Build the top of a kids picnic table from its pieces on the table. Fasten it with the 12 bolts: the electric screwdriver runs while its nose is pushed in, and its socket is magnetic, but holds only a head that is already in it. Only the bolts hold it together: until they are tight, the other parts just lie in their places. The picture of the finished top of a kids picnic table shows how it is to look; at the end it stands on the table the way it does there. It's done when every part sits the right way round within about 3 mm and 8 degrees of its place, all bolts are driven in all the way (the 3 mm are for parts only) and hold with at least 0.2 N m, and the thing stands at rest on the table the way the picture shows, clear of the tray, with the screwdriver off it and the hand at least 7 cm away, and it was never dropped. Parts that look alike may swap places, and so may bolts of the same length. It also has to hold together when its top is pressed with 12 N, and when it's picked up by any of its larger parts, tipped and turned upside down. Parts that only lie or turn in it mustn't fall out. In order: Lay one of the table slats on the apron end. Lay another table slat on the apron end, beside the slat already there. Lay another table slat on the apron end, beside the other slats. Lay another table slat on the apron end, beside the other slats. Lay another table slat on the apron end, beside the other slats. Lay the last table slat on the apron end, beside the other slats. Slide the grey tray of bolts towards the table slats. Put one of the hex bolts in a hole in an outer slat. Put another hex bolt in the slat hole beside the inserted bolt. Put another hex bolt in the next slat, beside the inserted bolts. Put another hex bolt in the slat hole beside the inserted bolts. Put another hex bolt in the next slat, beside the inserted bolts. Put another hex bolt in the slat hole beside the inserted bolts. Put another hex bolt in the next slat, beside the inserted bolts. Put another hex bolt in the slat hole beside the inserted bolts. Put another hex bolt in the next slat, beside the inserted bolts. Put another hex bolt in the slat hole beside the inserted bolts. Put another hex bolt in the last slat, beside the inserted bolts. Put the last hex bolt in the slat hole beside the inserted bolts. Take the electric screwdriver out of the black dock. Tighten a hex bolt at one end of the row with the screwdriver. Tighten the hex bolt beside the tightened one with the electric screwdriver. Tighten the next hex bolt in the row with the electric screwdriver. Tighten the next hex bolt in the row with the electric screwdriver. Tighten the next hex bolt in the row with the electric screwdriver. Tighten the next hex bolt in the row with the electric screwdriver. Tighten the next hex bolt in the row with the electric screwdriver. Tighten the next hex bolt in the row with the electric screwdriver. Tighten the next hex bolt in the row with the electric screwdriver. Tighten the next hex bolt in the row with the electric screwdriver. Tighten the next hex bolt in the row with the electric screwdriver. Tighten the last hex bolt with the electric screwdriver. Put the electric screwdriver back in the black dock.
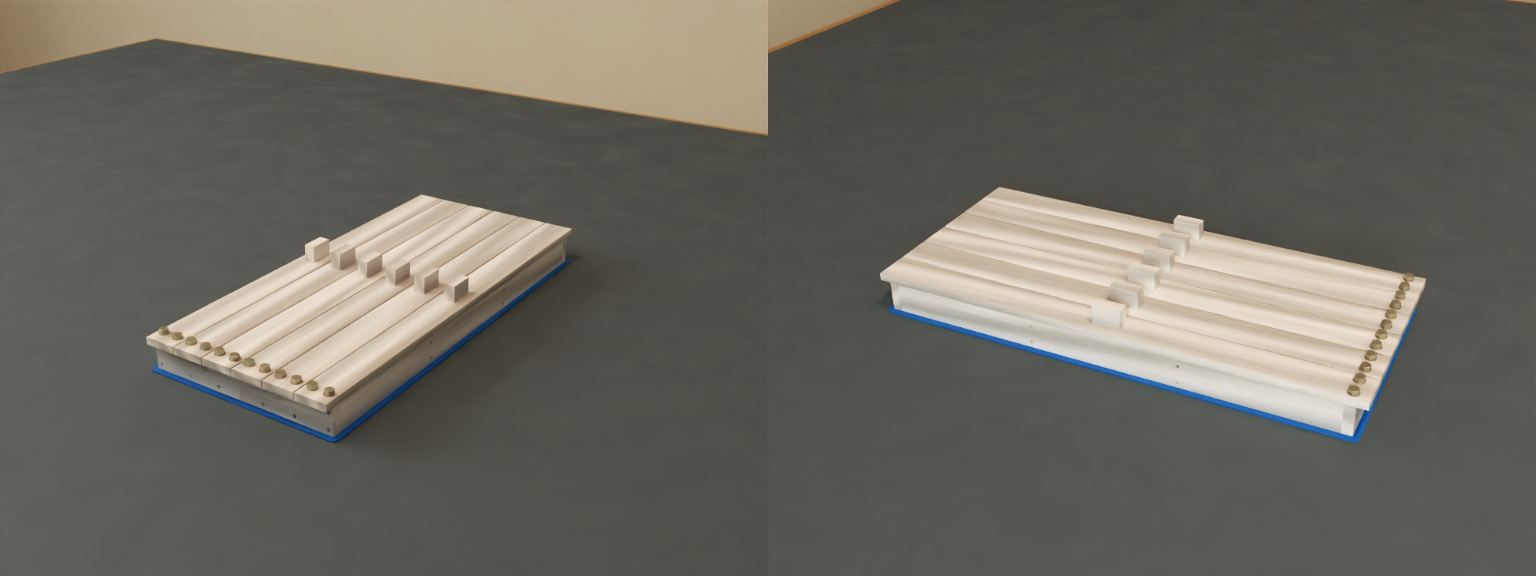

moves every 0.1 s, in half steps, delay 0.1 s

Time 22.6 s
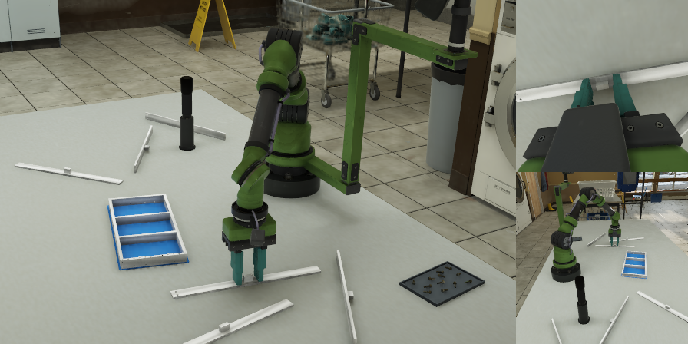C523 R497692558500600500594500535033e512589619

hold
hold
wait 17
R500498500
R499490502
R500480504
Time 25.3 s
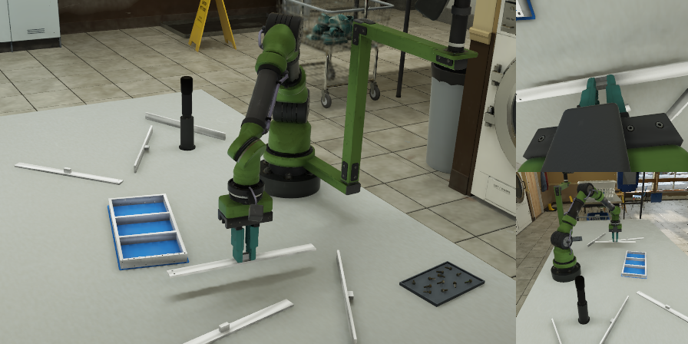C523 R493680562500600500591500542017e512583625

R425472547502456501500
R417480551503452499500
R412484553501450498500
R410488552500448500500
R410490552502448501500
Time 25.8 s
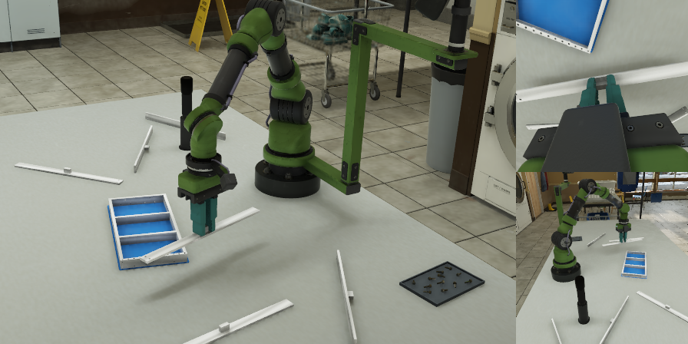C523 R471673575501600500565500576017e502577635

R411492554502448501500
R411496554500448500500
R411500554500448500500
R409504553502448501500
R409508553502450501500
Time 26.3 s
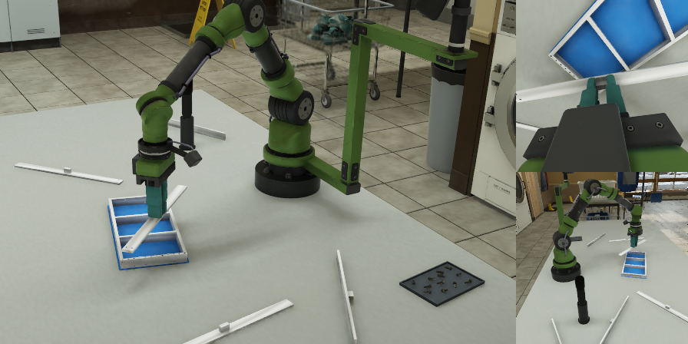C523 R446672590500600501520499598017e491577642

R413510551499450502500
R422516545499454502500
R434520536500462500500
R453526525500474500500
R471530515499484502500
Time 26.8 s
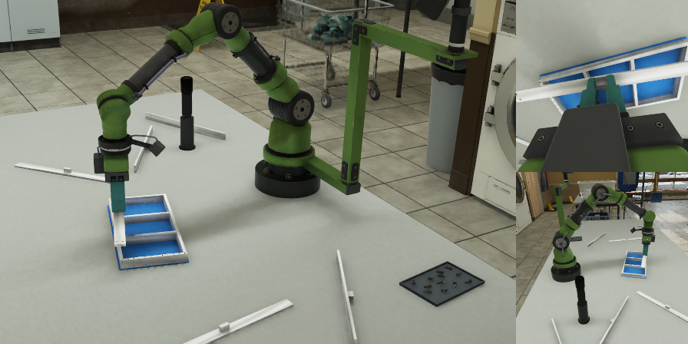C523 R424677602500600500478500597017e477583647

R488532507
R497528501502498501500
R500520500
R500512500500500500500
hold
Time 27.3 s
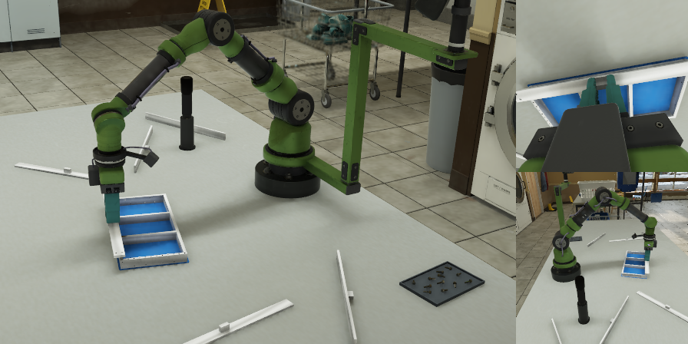C523 R422683603499600501474499597017e474586646

hold
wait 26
R502502501
R504504500
R506504502
R506504502
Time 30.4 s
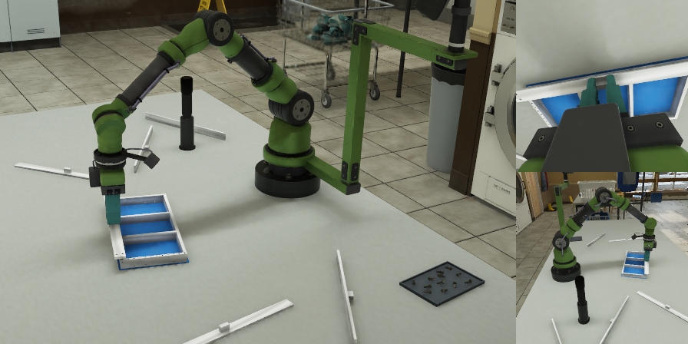C523 R423684604499600501474499597017e474586646

R506504502
R506504502
R506504502
R508504503
R506504502498500499500
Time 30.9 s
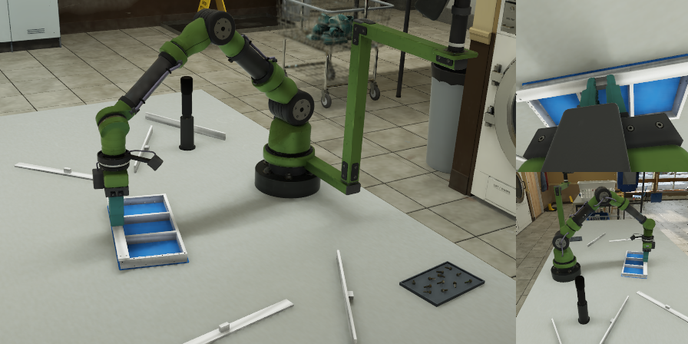C523 R425686604499600501474499597017e475586646

hold
R502502501
hold
hold
hold
hold
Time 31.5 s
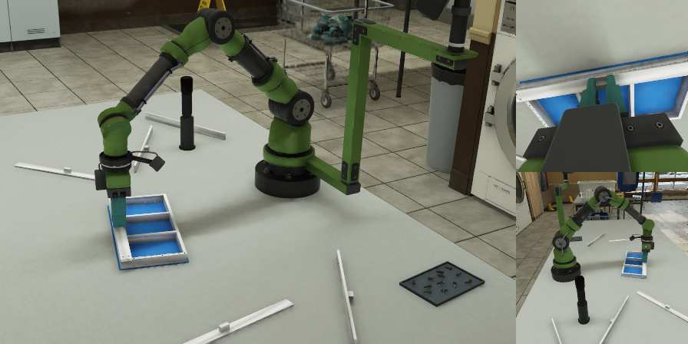C523 R426686604500600500474500597017e475585646

hold
hold
hold
hold
hold
R498500499
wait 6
R499500502
hold
R500500500
hold
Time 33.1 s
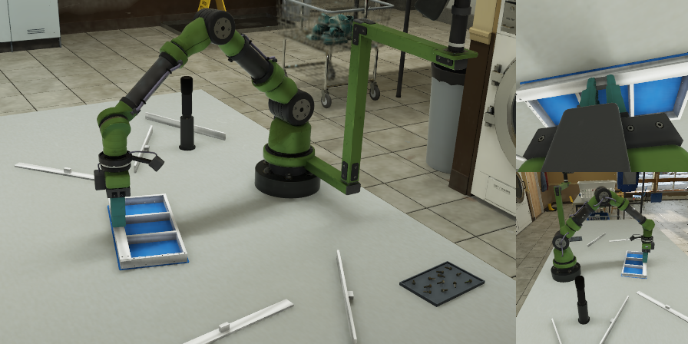C523 R425686604500600500474500597017e475585646

R500500500500500500515
R500500500500500500513
hold
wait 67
R500498500
R500490500
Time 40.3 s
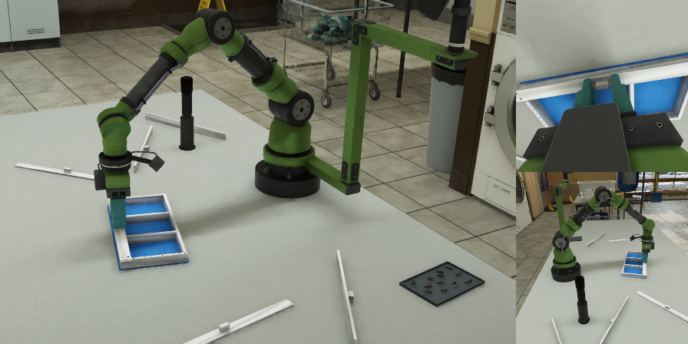C523 R425686604500600500474500597030e475585646

R499480502500500500516
R492470512500496500500
R487466525500490500500
R475466543500484500500
R463470564501478498500
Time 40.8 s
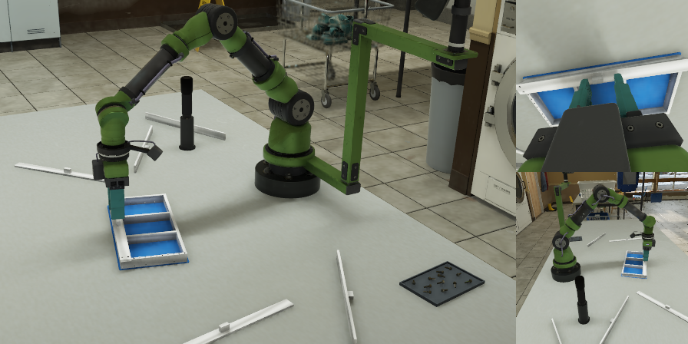C523 R423679608500600500469500595046e476582651

R454478580500474500500
R449486586500470500500
R447490590502468501500
R446494591502468501500
R448498593501468498500
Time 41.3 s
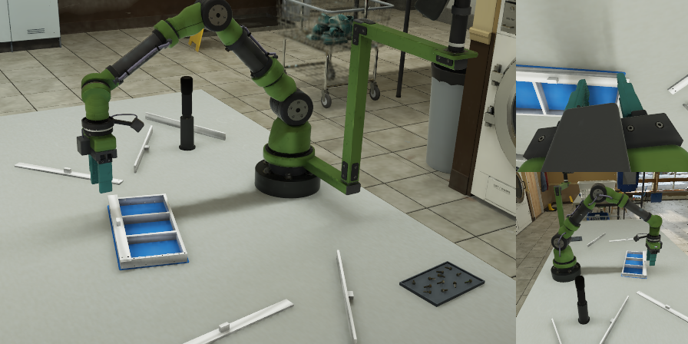C523 R411674628500600500447500585046e472581661

R450500594501468498500
R450504594500468500500
R448506593500468500500
R446508591502468501500
R448512593502468501500
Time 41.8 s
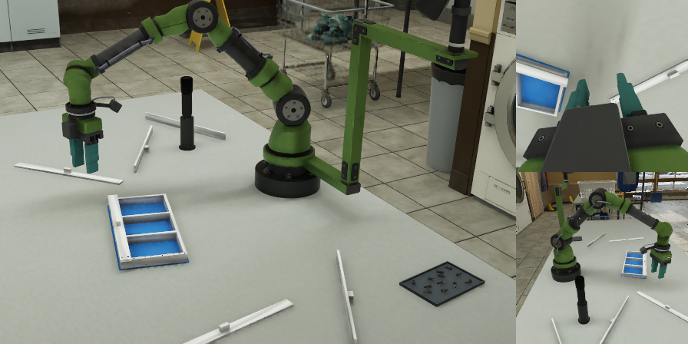C523 R395675657501600500422501563046e463588675

R449514591500468500500
R448514588500468500500
R455514578502472501500
R462512566501476503500
R474510545499484502500
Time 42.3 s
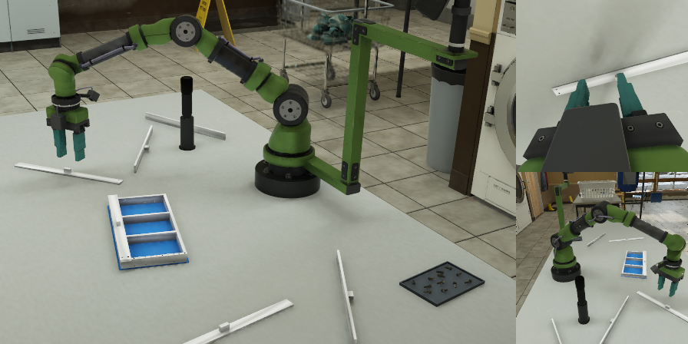C523 R381679680501600500407500538046e455599685

R486508526500490500500
R492504512
hold
hold
hold
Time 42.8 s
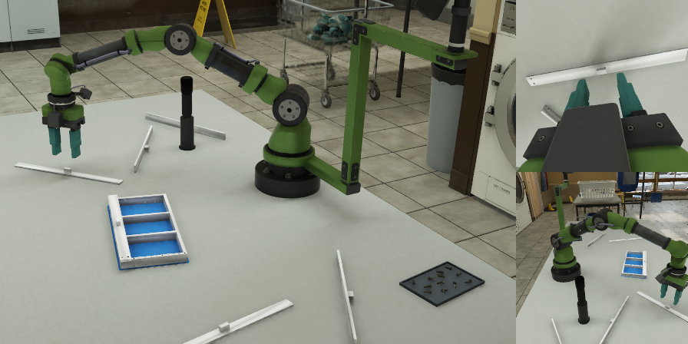C523 R378680686500600500405500532046e453602686

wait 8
R500500500500500500488
R500506500
R500516500
R501530498
R501538498
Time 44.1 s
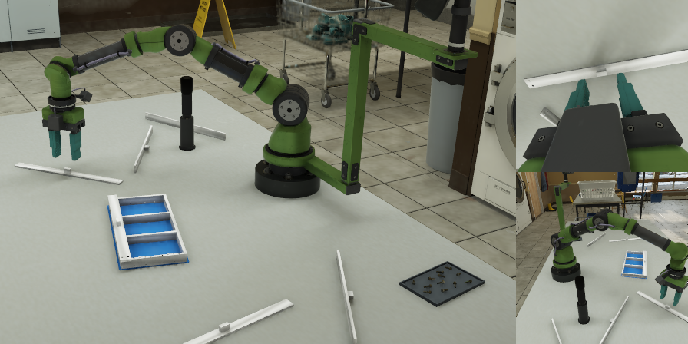C523 R378682685500600500405500532041e453603686

R500538500
R499534502
R500524500
R500512500
hold
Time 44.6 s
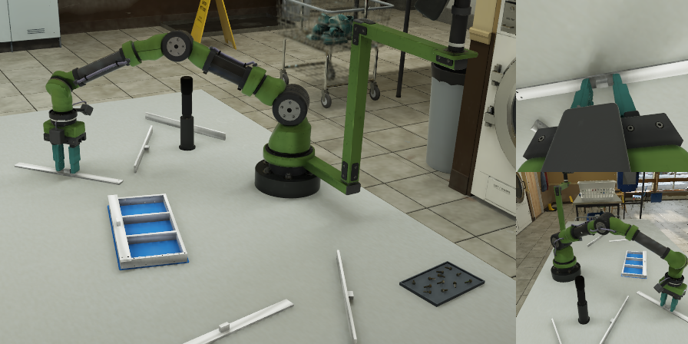C523 R378691685500600500405500532034e451606687

R500502500
R500500500500500500466
hold
hold
hold
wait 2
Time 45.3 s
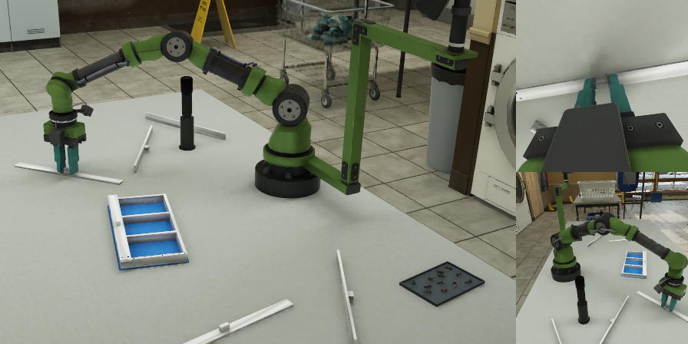C523 R378691685500600500405500532017e451607687

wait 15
R500498500
R503492499
R504482498
R507466497
R512454493500502500500
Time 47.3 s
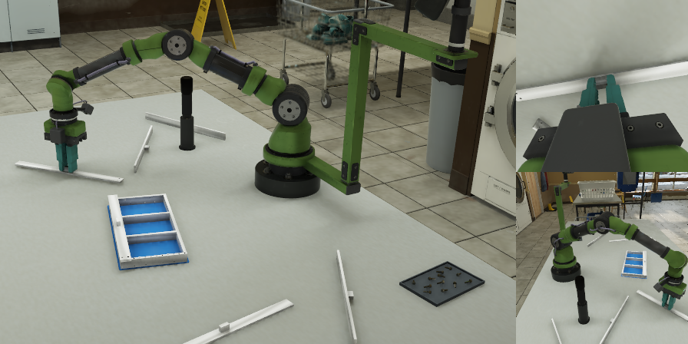C523 R379689685500600500405500532017e452604686

R522450481500508500500e523458498
R531452463500512500500
R542462446501520498500
R550472430499526497500
R553478420498528499500
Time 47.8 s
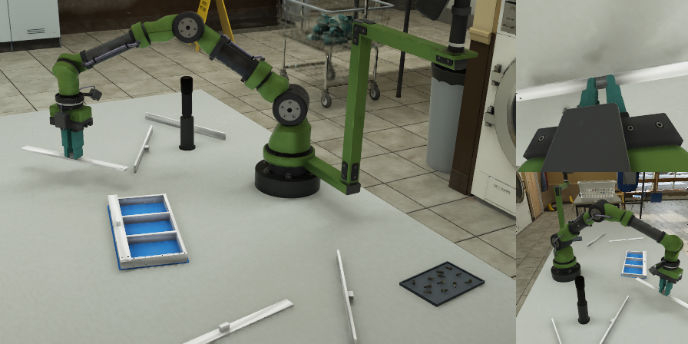C523 R387676675500600501410500543017e461590682

R554482416500530500500
R554488416500530500500
R552490415498530499500
R553492413498530499500
R555494414501532498500
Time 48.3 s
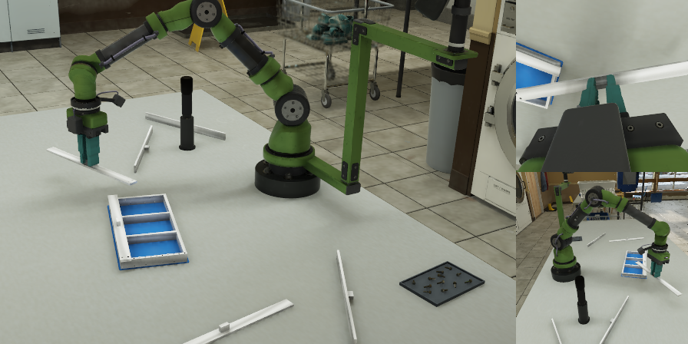C523 R402672652500600500426500567017e470581671

R555496414500532500500
R553500413498530499500
R554502411498530499500
R554506411500532500500
R553506413500532500500
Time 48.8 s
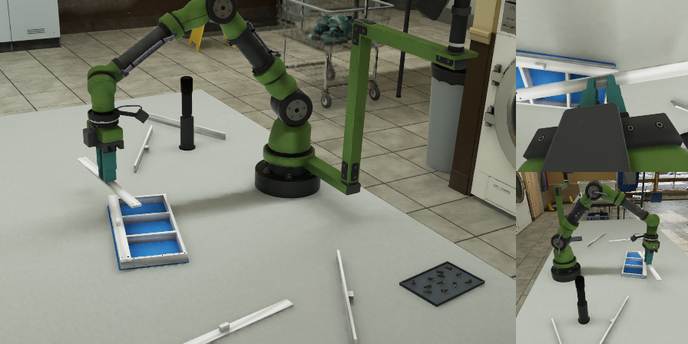C523 R416672630500600500446500584017e476577662

R554510416498530499500
R547514426498526499500
R538520441500522500500
R525526461500514500500
R514532478500508500500
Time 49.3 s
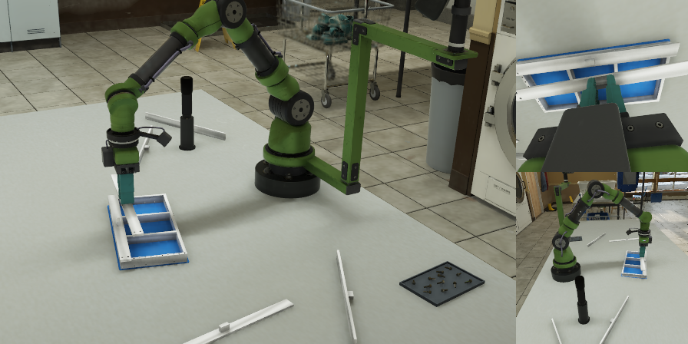C523 R430676609500600500471500596017e481578652

R506532490
R502526497
R500520500
R499512502
hold
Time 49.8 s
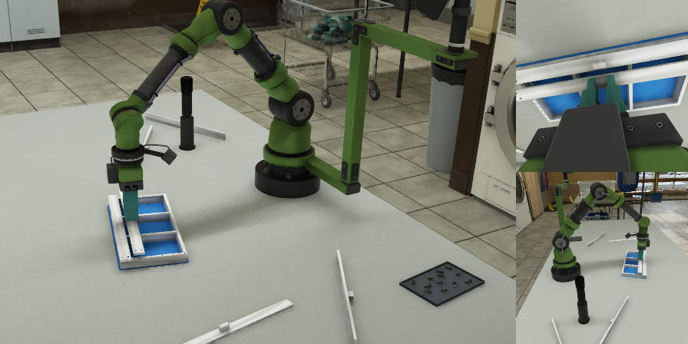C523 R432684606500600500474500597017e479581648

hold
hold
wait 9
R500504500
R498506499
R498508499
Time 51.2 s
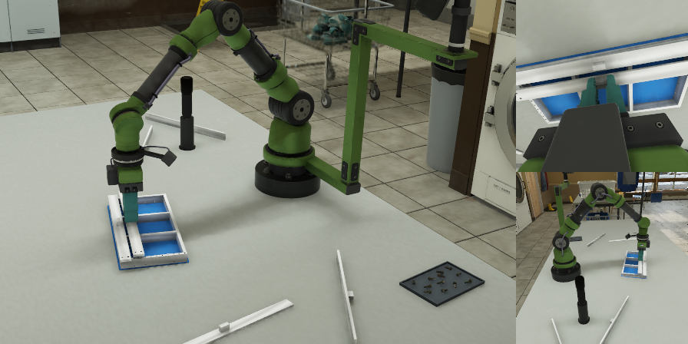C523 R432684606500600500474500597017e478581648

R498508499499500502500
R497506501
R497504501
hold
R498500499
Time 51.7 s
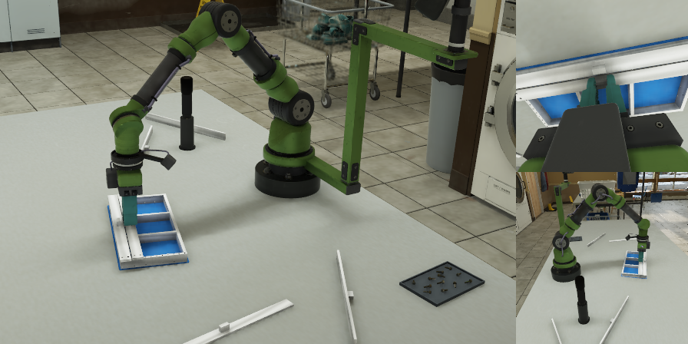C523 R431686606500600500474500597017e478582648

hold
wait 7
R500500500500500500515
R500500500500500500513
hold
hold
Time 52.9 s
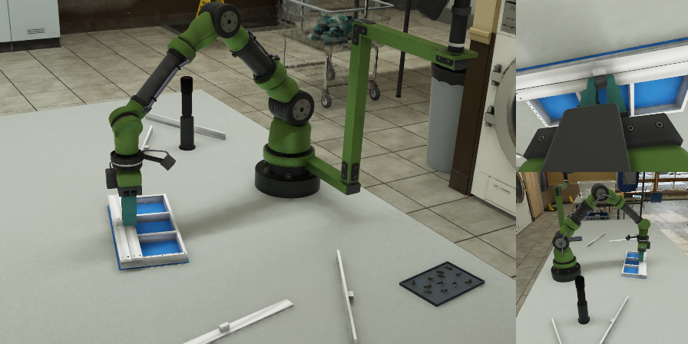C523 R431686606500600500474500597028e478582648

hold
hold
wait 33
R500494500
R501484498
R505474492498502499500
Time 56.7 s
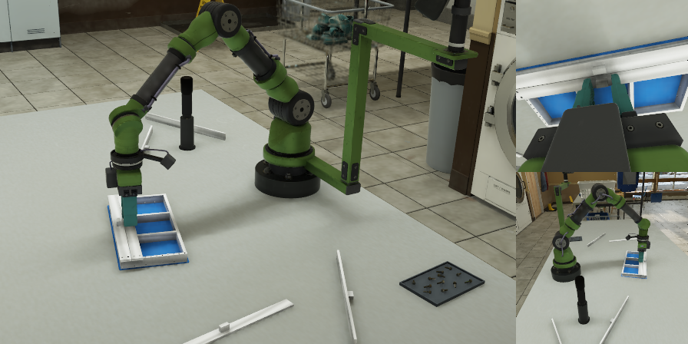C523 R431684606499600500474500597030e478581648

R511466483498506499516
R522466466498514496500
R533470448494522494500
R544476428493528493500e510502485
R551484416492530490500
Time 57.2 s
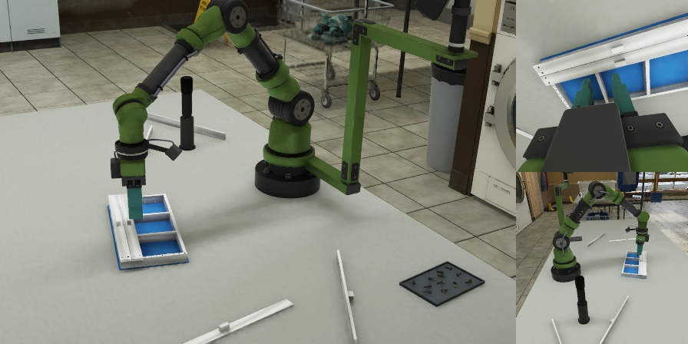C523 R438676594503600495490505599046e482580646

R553490413490532489500
R554494411490534489500
R555496410493534488500
R555498410494532487500
R554498411493532486500
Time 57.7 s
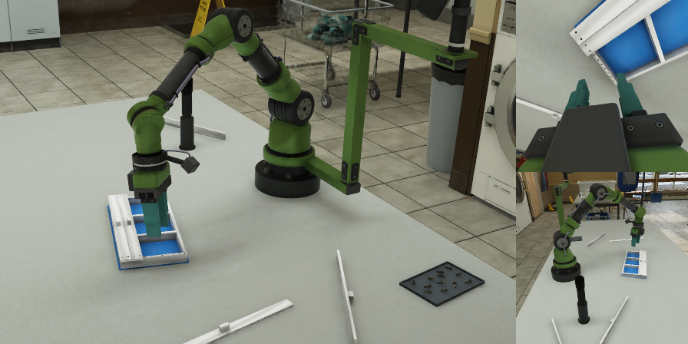C523 R454674569511598486522511597046e485584636

R553500413493534486500
R552504412494534487500
R552506412494532487500
R553508413494532484500
R552508412495532482500
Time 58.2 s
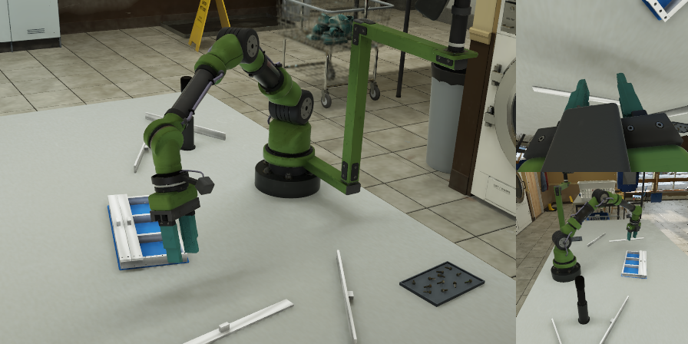C523 R469675545519595477553510584046e489593624

R551512414496532483500
R551514416496530483500
R547514423497528486500
R540512433498524489500
R527508453496516491500
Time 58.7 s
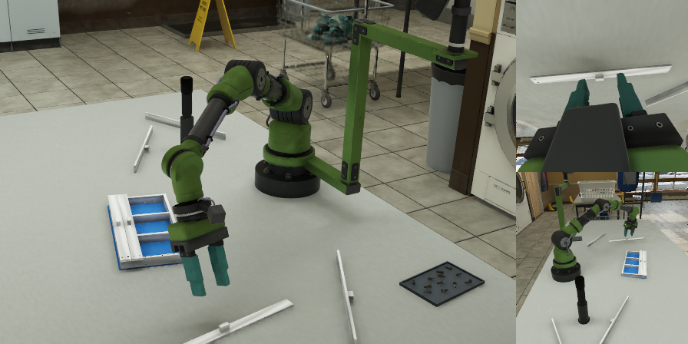C523 R483679523525592469575502566046e494608612

R516506472497510493500
R507504485
hold
hold
hold
hold
